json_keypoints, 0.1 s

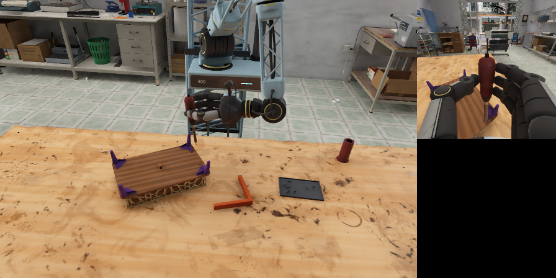R 496 -55 240, -15 -98 -16, -99 16 -5, 29, tips 0 -27 175, 30 25 177, 0 26 177, -30 24 178. Camera 1359 60 702, -83 -6 -56, -8 100 2
{"arm": {"points": [513.4, 61.8, 258.4, 520.0, -59.3, 241.2, 471.5, -51.6, 238.5], "thumb": [0.0, -26.7, 175.4], "index": [30.3, 24.7, 177.1], "middle": [0.0, 25.8, 177.3], "ring": [-30.3, 23.9, 177.6]}}

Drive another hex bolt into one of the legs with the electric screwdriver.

{"arm": {"points": [505.2, 32.8, 231.8, 500.7, -88.3, 228.7, 467.5, -82.3, 227.2], "thumb": [0.0, -6.9, 168.4], "index": [30.3, 13.9, 173.6], "middle": [0.0, 15.4, 174.3], "ring": [-30.3, 13.5, 173.8]}}
